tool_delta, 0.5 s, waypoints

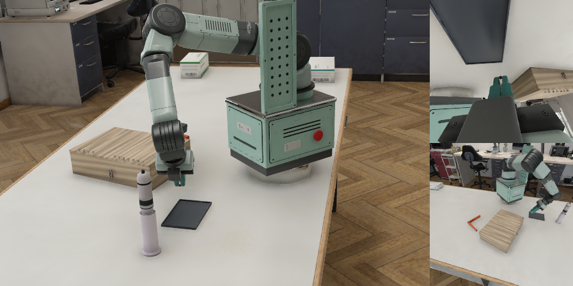R -133 696 1491, 3 81 59, -100 -1 7, 6. Camera 772, -2 37 93, 100 5 0

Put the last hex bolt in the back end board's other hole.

R473524501537522562494
